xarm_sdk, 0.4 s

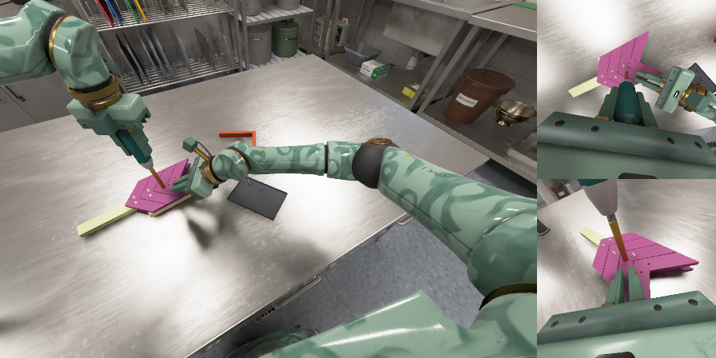R 576 108 44, 30 81 -51, 94 -34 0, 9. L 590 146 182, 1 0 -100, -34 -94 -1, 30. Base. Head -18 52. Camera 183 -24 500, 59 -19 -79, -32 -95 0
right.set_servo_cartesian([575.7, 107.7, 44.1, 179.7, -59.1, 70.3])
right.set_gripper_position(70)
left.set_servo_cartesian([589.6, 146.0, 181.6, -179.7, -0.3, -20.0])
left.set_gripper_position(231)
base.move(0.0, 0.0, 0.0)
head.move(-18.4, 51.9)

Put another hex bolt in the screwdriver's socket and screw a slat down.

right.set_servo_cartesian([576.2, 106.9, 39.7, 180.0, -58.4, 69.9])
right.set_gripper_position(74)
left.set_servo_cartesian([590.2, 146.1, 175.9, -180.0, -0.3, -20.0])
left.set_gripper_position(3)
base.move(0.0, 0.1, 0.0)
head.move(-18.3, 51.9)
